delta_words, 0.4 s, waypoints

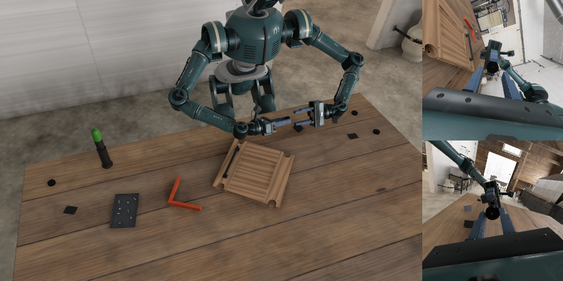R 327 937 992, 95 0 30, 26 -50 -83, 30. L 379 936 1008, -96 0 -29, -14 -87 48, 42. Base. Camera 1847, 0 73 68, 100 0 0

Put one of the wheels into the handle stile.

R right 0 tipaway 0 close 4 L right 7 away 3 tipaway 0 B500500500
